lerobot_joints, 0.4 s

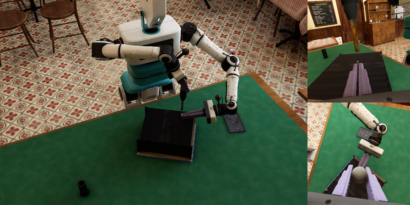R joints 128 19 -107 84 -42 71 148, 450 34 1130, 0 41 -91, 100 1 0, 34. L joints 62 36 -77 68 -28 76 -100, 458 35 926, -33 -92 -20, -94 33 0, 2. Torso joints 342. Base. Camera 1446 -502 2160, -66 24 -71, 36 93 -2
{"right_j1.pos": 128.2, "right_j2.pos": 19.0, "right_j3.pos": -106.6, "right_j4.pos": 84.4, "right_j5.pos": -41.6, "right_j6.pos": 70.8, "right_j7.pos": 147.7, "right_grip.pos": 26, "left_j1.pos": 62.2, "left_j2.pos": 36.4, "left_j3.pos": -77.3, "left_j4.pos": 68.3, "left_j5.pos": -28.3, "left_j6.pos": 76.0, "left_j7.pos": -99.7, "left_grip.pos": 1, "t1.pos": 341.8, "forward.pos": 0.0, "left.pos": 0.0, "turn_left.pos": 0.0}

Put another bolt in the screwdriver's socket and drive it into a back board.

{"right_j1.pos": 128.1, "right_j2.pos": 19.1, "right_j3.pos": -106.7, "right_j4.pos": 84.6, "right_j5.pos": -41.7, "right_j6.pos": 70.3, "right_j7.pos": 147.7, "right_grip.pos": 1, "left_j1.pos": 62.2, "left_j2.pos": 36.4, "left_j3.pos": -77.3, "left_j4.pos": 68.4, "left_j5.pos": -28.3, "left_j6.pos": 75.9, "left_j7.pos": -99.8, "left_grip.pos": 0, "t1.pos": 342.0, "forward.pos": -0.1, "left.pos": 0.0, "turn_left.pos": 0.0}
